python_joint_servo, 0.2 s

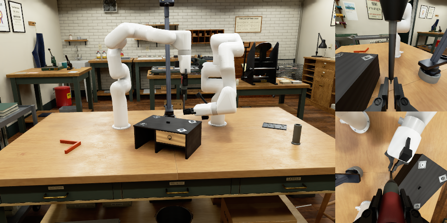R joints 71 -5 -6 105 -2 80 -26, 254 79 337, 2 0 -100, 100 4 2, 36. L joints 24 3 -22 156 68 89 -159, 266 98 157, -36 -92 -18, -93 36 0, 10. Camera 1756 -84 585, -96 4 -27, 5 100 -1
right.servo_j([1.243, -0.096, -0.100, 1.835, -0.031, 1.393, -0.461])
right.gripper.move(0.036)
left.servo_j([0.418, 0.044, -0.389, 2.716, 1.195, 1.546, -2.783])
left.gripper.move(0.010)

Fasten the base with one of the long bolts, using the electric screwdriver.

right.servo_j([1.242, -0.103, -0.097, 1.822, -0.040, 1.408, -0.457])
right.gripper.move(0.000)
left.servo_j([0.403, 0.061, -0.401, 2.703, 1.173, 1.563, -2.791])
left.gripper.move(0.009)
